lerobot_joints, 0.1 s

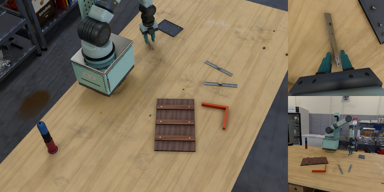R joints -86 53 -4 120 20 8 105, 46 363 34, 0 0 -100, 64 77 0, 31. Camera 917 -1001 1465, -37 53 -77, 86 51 -6
{"j1.pos": -86.4, "j2.pos": 52.5, "j3.pos": -3.6, "j4.pos": 119.5, "j5.pos": 19.5, "j6.pos": 8.4, "j7.pos": 104.9, "grip.pos": 33}

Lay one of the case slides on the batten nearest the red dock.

{"j1.pos": -85.6, "j2.pos": 53.9, "j3.pos": -3.2, "j4.pos": 119.2, "j5.pos": 19.6, "j6.pos": 7.3, "j7.pos": 104.4, "grip.pos": 33}
